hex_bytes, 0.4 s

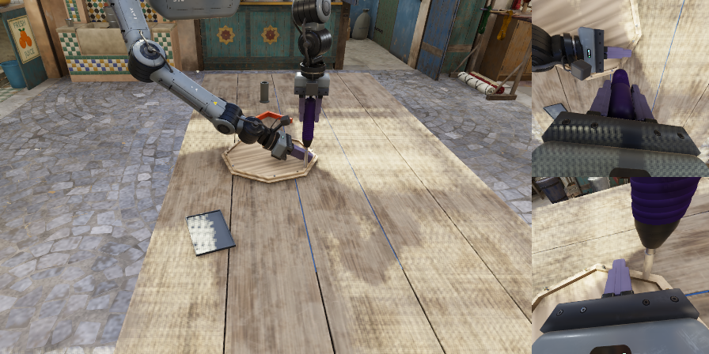R 142 558 998, 90 45 -1, -1 0 -100, 0. L 130 401 958, 0 100 -1, 100 0 -10, 34. Base. Camera 595, 0 54 84, 100 -1 0

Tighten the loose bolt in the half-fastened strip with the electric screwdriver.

800800800800800800FFD7FC83A6E38008007F0FC8800800800
